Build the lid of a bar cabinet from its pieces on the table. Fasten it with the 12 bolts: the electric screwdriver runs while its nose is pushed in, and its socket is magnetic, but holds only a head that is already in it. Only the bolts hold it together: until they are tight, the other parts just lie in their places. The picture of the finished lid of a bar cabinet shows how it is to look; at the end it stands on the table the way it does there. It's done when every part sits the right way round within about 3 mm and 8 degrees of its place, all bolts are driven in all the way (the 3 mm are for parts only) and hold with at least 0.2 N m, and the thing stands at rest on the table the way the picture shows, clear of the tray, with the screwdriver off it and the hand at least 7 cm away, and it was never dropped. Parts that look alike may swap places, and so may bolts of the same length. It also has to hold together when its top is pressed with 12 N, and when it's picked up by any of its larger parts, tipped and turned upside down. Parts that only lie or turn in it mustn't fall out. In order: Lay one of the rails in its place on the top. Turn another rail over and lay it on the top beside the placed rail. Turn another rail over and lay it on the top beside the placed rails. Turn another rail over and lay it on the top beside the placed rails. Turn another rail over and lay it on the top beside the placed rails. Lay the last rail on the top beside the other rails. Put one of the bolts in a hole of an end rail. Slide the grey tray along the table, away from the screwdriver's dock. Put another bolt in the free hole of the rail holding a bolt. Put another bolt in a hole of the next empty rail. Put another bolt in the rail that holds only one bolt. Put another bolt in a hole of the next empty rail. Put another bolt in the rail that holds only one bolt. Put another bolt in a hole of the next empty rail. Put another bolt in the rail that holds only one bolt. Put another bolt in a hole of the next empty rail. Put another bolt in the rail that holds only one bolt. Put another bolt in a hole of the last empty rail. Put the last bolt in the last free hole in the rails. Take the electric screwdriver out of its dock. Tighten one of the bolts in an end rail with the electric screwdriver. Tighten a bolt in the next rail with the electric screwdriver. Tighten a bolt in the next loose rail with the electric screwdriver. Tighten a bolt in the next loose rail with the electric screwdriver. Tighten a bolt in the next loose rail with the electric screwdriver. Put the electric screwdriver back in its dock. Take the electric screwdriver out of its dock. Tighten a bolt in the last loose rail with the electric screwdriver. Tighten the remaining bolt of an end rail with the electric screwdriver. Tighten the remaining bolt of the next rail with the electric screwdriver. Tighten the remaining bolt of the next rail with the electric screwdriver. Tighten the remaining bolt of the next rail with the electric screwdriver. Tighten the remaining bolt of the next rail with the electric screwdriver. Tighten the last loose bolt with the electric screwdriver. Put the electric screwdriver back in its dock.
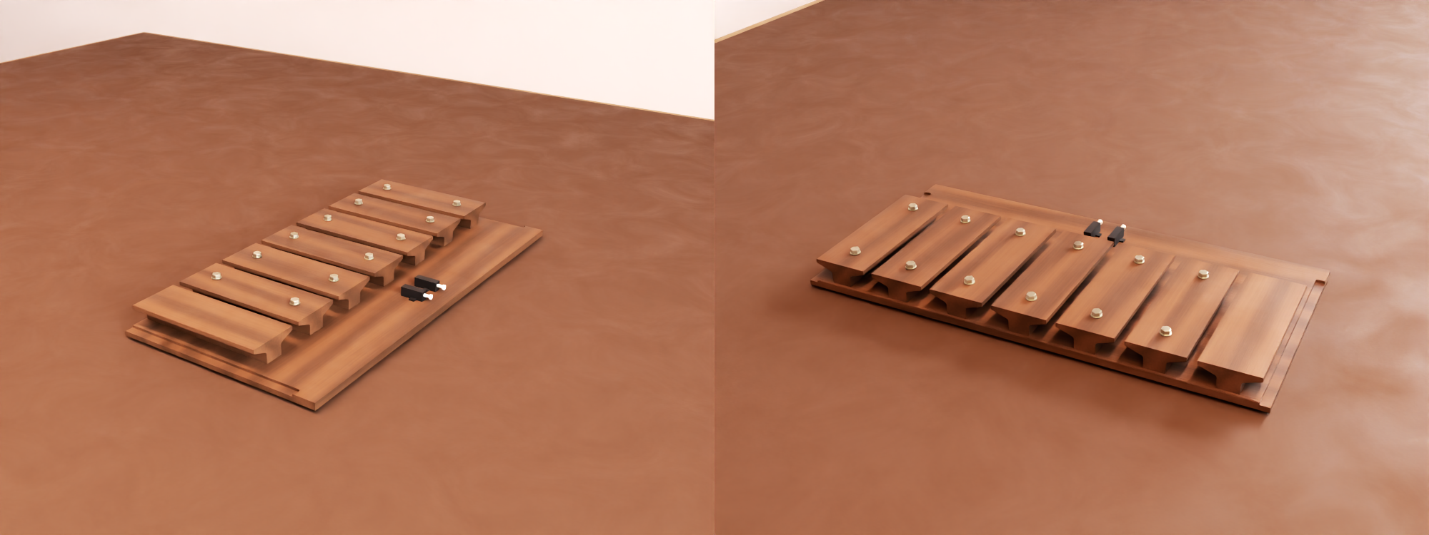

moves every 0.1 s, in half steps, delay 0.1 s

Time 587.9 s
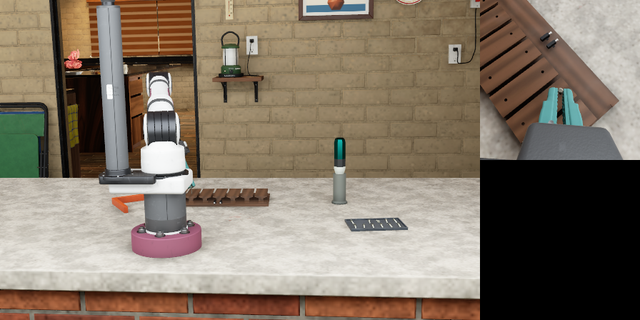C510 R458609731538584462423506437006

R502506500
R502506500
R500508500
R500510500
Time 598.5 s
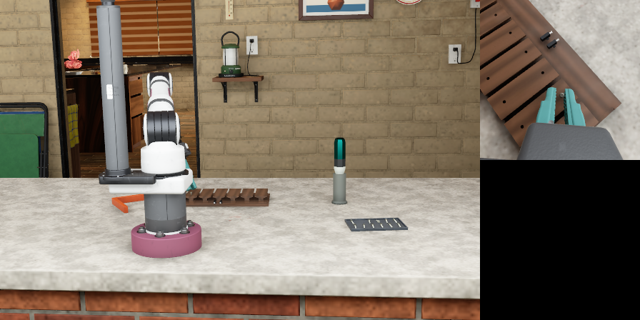C510 R460609730537585461423505436010

R573482455494490522500
R583484447492488524500
R586486442493488526500
R588490440495488525500
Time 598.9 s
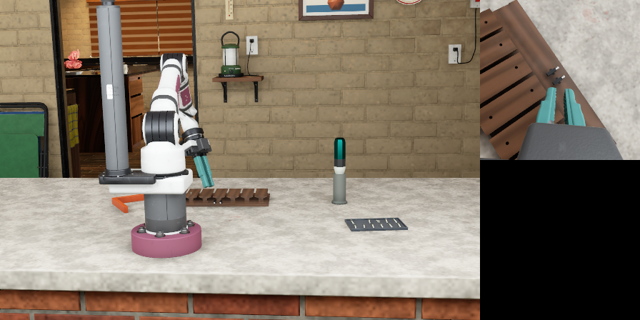C510 R478605719524589460429488430010

R590492438498486523500
R592494437500486522500
R594492437500486522500
R594490439502486520500
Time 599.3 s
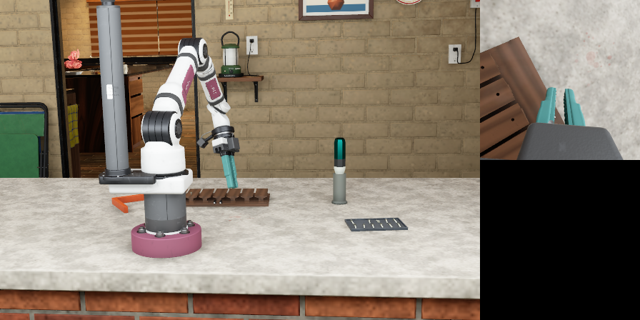C510 R496603705511592463440476424010

R592492439504484520500
R588496438505484517500
R590500439507484517500
R592502441509484515500
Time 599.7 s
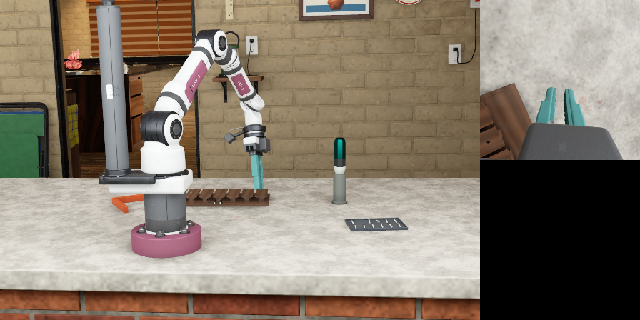C510 R515602692502595468453473416010

R590504438511486512500
R587506434510484510500
R589506436510484510500
R592506437512484508500
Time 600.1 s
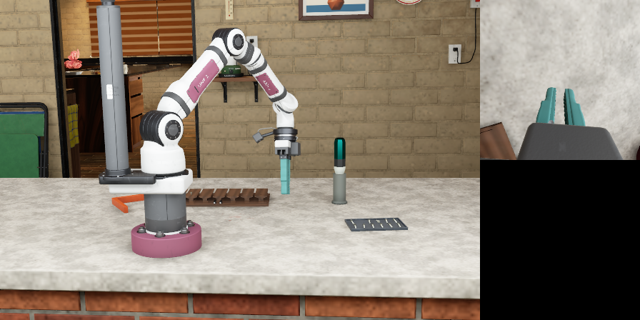C510 R534603678495597476464476410010

R594506439513484506500
R594506441513482504500
R595506443513482502500
R591508443512484500500
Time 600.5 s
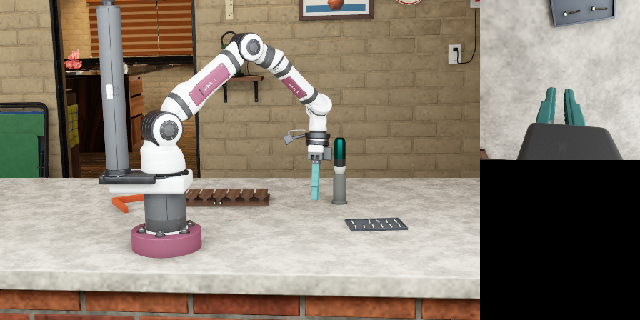C510 R553604665493599486477484404010

R592512441512484498500
R596514440511484496500
R596516436511484494500
R591520433511484494500
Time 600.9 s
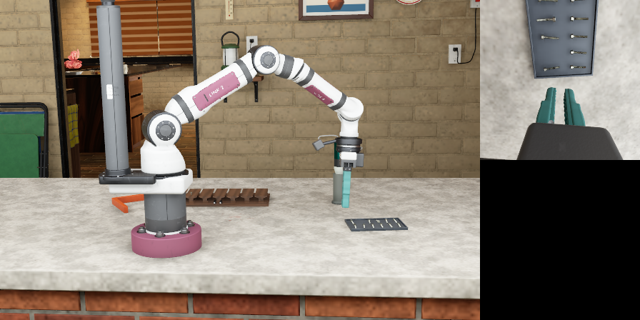C510 R572607652494600494487493401010

R582524439509486492500
R570526452507488493500
R547528468505492493500
R526530485503494493500
